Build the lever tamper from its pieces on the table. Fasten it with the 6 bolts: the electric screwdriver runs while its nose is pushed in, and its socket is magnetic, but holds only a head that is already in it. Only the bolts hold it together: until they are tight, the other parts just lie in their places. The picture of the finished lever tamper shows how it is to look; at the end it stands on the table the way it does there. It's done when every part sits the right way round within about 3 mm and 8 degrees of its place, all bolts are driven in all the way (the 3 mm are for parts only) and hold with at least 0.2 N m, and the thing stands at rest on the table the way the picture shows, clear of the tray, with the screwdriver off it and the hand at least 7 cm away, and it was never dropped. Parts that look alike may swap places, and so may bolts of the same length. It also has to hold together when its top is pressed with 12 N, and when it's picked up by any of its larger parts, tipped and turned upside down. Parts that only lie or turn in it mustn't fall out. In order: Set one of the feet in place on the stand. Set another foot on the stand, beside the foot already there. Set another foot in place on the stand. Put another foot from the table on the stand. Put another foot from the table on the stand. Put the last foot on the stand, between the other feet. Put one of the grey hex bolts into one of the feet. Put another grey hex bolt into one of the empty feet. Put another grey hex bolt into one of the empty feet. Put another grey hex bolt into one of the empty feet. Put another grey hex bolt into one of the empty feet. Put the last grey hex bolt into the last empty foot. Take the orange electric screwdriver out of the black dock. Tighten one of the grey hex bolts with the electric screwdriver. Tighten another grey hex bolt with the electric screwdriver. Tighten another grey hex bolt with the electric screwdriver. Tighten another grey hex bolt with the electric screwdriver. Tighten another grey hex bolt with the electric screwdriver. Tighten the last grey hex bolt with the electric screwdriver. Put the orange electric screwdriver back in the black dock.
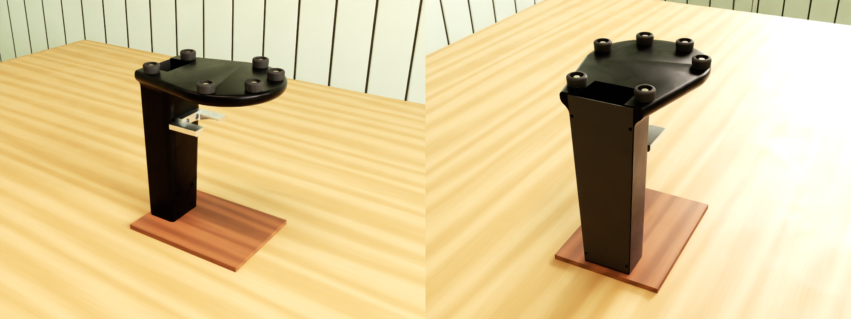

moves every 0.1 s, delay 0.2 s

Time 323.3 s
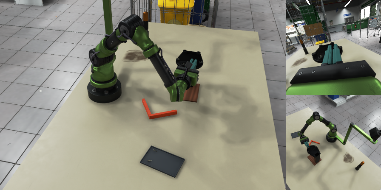C537 R560669532542490590591501458006e493616508

hold
hold
hold
hold
hold
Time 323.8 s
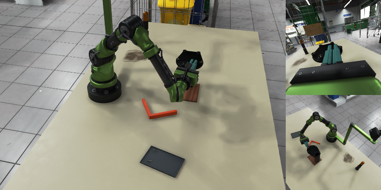C537 R560669532542490590591501458006e493616508

hold
hold
hold
R500500500500500500514
hold
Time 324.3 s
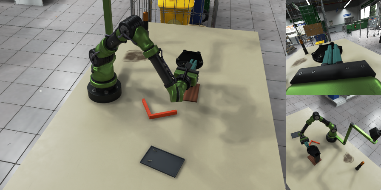C537 R560669532542490590591501458006e493616508

hold
hold
hold
hold
hold
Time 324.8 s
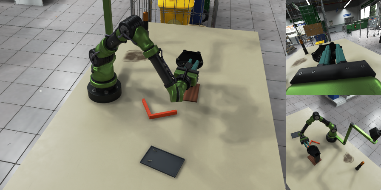C537 R560669532542490590591501458020e493616508

hold
hold
hold
hold
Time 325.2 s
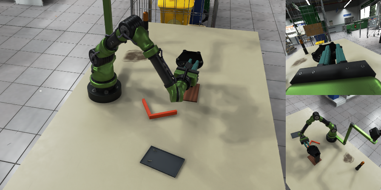C537 R560669532542490590591501458020e493616508

hold
hold
hold
hold
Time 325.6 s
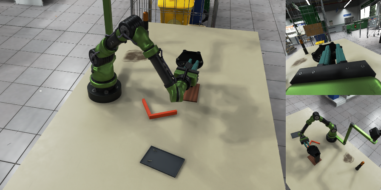C537 R560669532542490590591501458020e493616508

hold
hold
hold
hold
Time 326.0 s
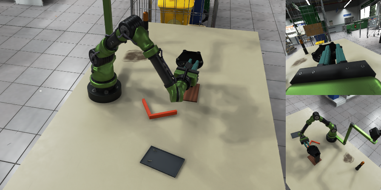C537 R560669532542490590591501458020e493616508

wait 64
R500498500
R500496499
R498491497499498500500
R495488494497496501500
R487490487491492504500
R479494478484488506500
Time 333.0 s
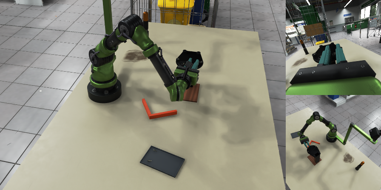C537 R560666531540492591592500460020e491614508

R475500471479486507500
R473506469475485507500
R472512467474484507500
R473516465474484505504
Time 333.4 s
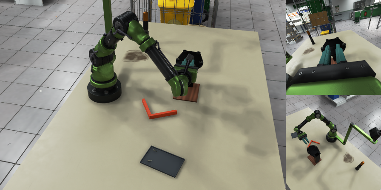C537 R551665521523519596597500477020e486612508

R473520465475483503500
R473522466476482502500
R474522465478481501500
R475522464480479499500
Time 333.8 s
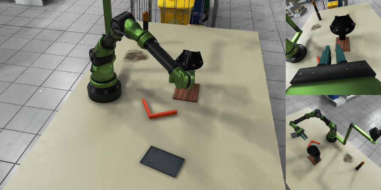C537 R539672506498555584600502501022e485613506

R475524463482477498500
R475526462483476497500
R476527461485475495500
R477527460487473495503
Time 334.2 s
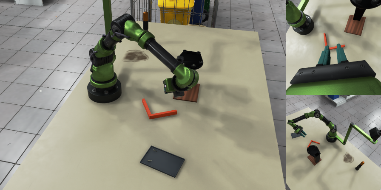C537 R528682490477577560595504532024e486614504

R479526459489472494500
R480525459490470494500
R480524459492469494496
R481524458493468494500e489502491
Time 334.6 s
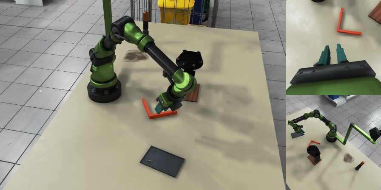C537 R519694472465588533575505566027e485615502

R482525459494467494500
R484525462496467494505
R486525464497469494500
R488524466498471494500e495503495
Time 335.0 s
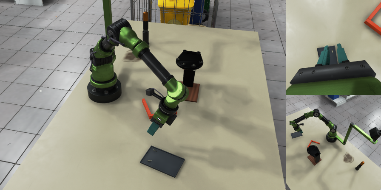C537 R511704454464593507535507594022e481617498

R491521473498475495500e500502498
R494517480499480496500
R496512487499487497500
R498507493499492498500e500501499
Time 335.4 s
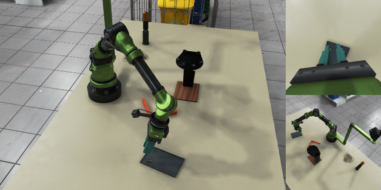C537 R506714441472596491495508600022e479619496

R499504497500496499500
R500501499500499500500
hold
hold
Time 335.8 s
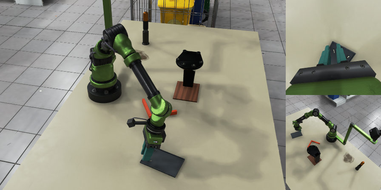C537 R505717437476596488484508598022e479619495

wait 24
R500500500500500500503
R500502500
R500503499500500500494
R500505499
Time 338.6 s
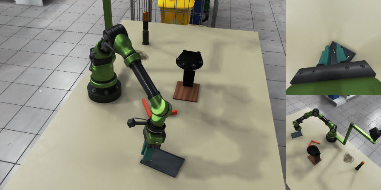C537 R505717438475596488485508598022e479619495

R500505499500500500493
R500506499
R500506500500500500495
R501506500
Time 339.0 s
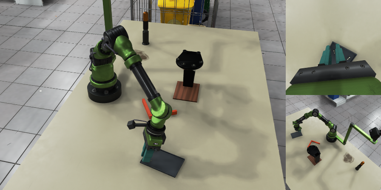C537 R505720437475596488485508598016e480621494

R501504500
R500502500
R499501500
hold
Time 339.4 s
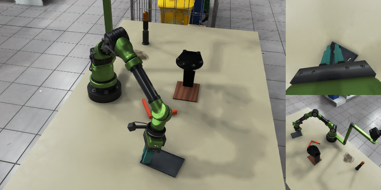C537 R506722437475596488485508598013e480621494

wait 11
R500500499
hold
R500501499
hold
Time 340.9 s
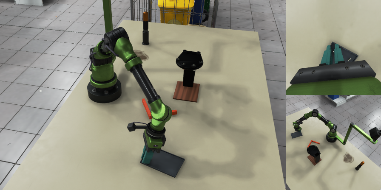C537 R506722437475596488485508598013e480622493

hold
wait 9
R500500501500500500495
hold
R501500500
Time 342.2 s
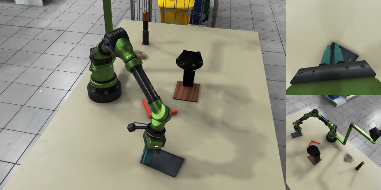C537 R505722437475596488485508598013e480622493

R501500500500500500504
R500500500500500500504
R499500500500500500504
hold
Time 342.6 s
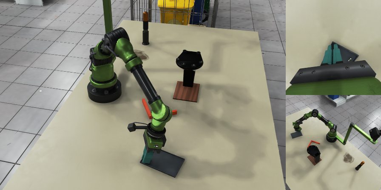C537 R506722437475596488485508598007e480622493

R500500500
hold
hold
hold
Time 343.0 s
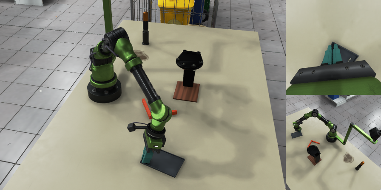C537 R506722437475596488485508598006e480622493

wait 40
R500498499
R501494499
R502489501500499501500
R505484506500496502500
R509479514499493505500
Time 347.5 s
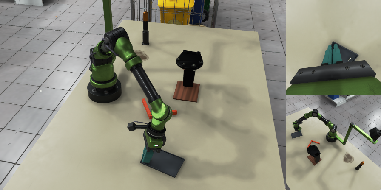C537 R506719437475596488484508598006e480621494

R514475521499489507500
R517472526499486508500
R518471528498485509500
R520471529497485510500
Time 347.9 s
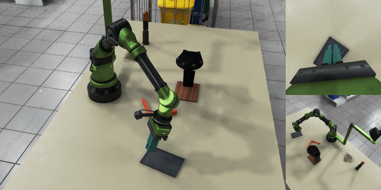C537 R511709445469593482468507594006e483614503

R522471530497484510500
R522470531496484509500
R522471532495484509500
R523472533495484508500
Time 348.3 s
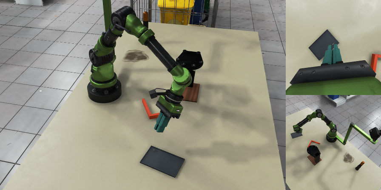C537 R520696459462587468445506584006e486607515

R524473534495484508500
R523474536494484508500
R522476536494484507500
R522478536493484507500
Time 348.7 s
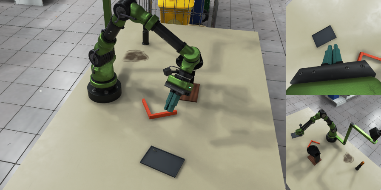C537 R530684474462579452426505567006e487603526

R523478538492484507500
R524478541492484506500
R524479542492484505500
R523479541491484505500e503499515
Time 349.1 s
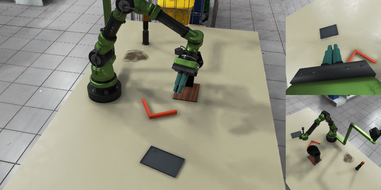C537 R540674491469569434411504546006e488601536

R522479540491485505500
R522480539490485504500
R523482539490485503500
R523484541489485503500
